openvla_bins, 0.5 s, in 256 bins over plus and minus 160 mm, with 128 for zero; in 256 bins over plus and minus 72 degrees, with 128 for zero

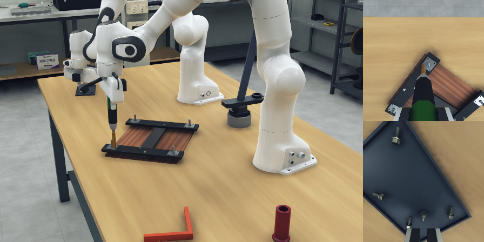R -489 -166 2360, 1 92 39, 87 18 -45, 8. L -245 -61 1661, -2 92 38, -38 -36 85, 30. Camera 789, -1 -92 -39

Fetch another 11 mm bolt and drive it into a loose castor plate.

128 128 128 128 128 128 29 128 130 129 128 128 128 1
